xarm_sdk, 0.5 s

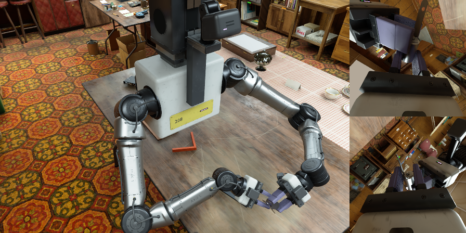R 469 57 244, 66 62 -42, -25 71 66, 26. L 505 53 272, -6 -92 -39, 71 23 -67, 26. Base. Camera 796 -517 1083, -67 41 -62, 54 84 -2
right.set_servo_cartesian([468.8, 56.6, 243.6, 122.4, 38.9, 155.0])
right.set_gripper_position(235)
left.set_servo_cartesian([505.4, 53.2, 271.7, -120.4, 39.4, 155.5])
left.set_gripper_position(237)
base.move(0.0, 0.0, 0.0)

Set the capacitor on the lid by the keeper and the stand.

right.set_servo_cartesian([464.7, 52.6, 246.6, 122.4, 38.9, 155.0])
right.set_gripper_position(371)
left.set_servo_cartesian([505.4, 53.2, 271.8, -120.4, 39.4, 155.5])
left.set_gripper_position(0)
base.move(-0.2, 0.0, 0.0)
